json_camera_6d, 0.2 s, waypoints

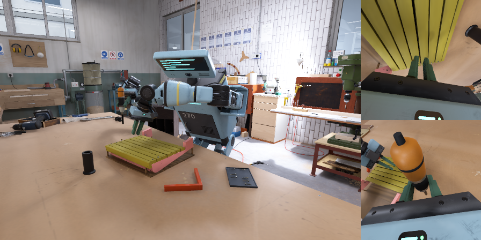R -335 -87 1166, -17 73 -67, -98 -4 20, 35. L -214 58 984, -36 88 30, -81 -14 -57, 13. Base. Camera 1153, 0 -98 -22
{"right": {"position": [-0.335, -0.087, 1.166], "rotation": [-0.116, -0.687, -0.717, -0.979, -0.044, 0.201], "gripper": 0.035}, "left": {"position": [-0.214, 0.058, 0.984], "rotation": [0.460, 0.448, -0.766, -0.811, -0.138, -0.568], "gripper": 0.013}, "base": [0.000, 0.000, 0.000]}

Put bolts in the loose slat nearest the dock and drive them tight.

{"right": {"position": [-0.334, -0.088, 1.166], "rotation": [-0.116, -0.688, -0.716, -0.978, -0.045, 0.202], "gripper": 0.000}, "left": {"position": [-0.182, 0.059, 0.964], "rotation": [0.354, 0.389, -0.850, -0.854, -0.235, -0.464], "gripper": 0.013}, "base": [0.000, 0.000, 0.000]}
